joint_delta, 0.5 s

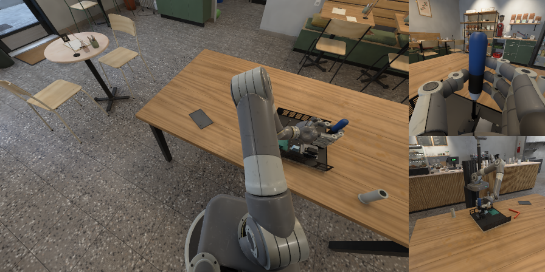R joints -23 58 -37 116 -116 69 -114, 573 -342 170, 24 -97 1, -97 -24 0, 26, tips 0 -27 175, 30 23 178, 0 23 178, -30 22 178. Torso joints 691. Base. Head 12 56. Camera 9 172 788, 55 12 -83, 21 -98 0

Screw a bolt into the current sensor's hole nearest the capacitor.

R499497499502500497498485t500523491i500487495m500486495r500486495
